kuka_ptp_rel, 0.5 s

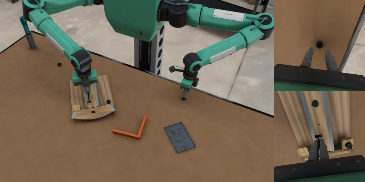R joints 100 16 -108 94 -81 75 36, 568 0 100, 0 0 -100, -63 77 0, 4. L joints 70 100 -91 141 -104 74 -47, 301 424 49, 1 0 -100, -100 0 -1, 32. Torso joints 546. Base. Camera 1224 630 1034, -60 -33 -73, -47 88 0

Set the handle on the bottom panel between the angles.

R: PTP_REL {A1 -0.69, A2 -0.81, A3 -0.26, A4 0.54, A5 -0.68, A6 -0.57, A7 0.37}
R: GRIP(4.2)
L: PTP_REL {A1 0.02, A2 -0.01, A3 0.03, A4 -0.04, A5 0.07, A6 0.01, A7 -0.05}
L: GRIP(32.8)
